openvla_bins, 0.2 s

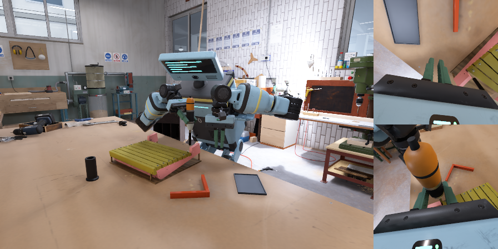R 16 -18 922, 50 69 -52, -80 13 -59, 34. L 133 81 867, 0 98 21, -96 -6 28, 11. Base. Camera 1153, 0 -98 -22

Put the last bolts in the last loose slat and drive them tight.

131 132 127 128 128 128 0 128 128 128 128 128 128 27 128 128 128
